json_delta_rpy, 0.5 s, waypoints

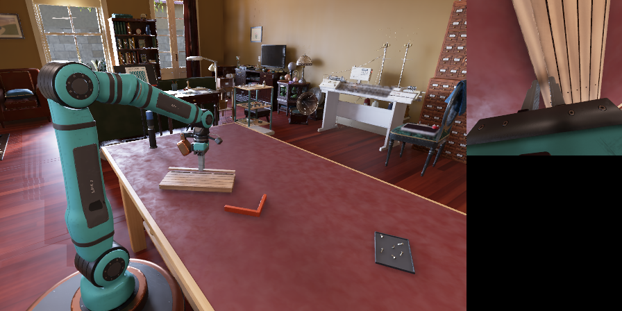R 549 -130 49, -13 -2 -99, -95 -28 13, 20. Base. Camera -438 -710 578, 85 36 -38, 39 -92 0

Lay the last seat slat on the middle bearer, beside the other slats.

{"arm": {"position": {"x": 0.9, "y": 0.5, "z": -7.6}, "grip": 0.16}, "base": {"forward": 0.0, "left": 0.1, "turn_left": 0.0}}
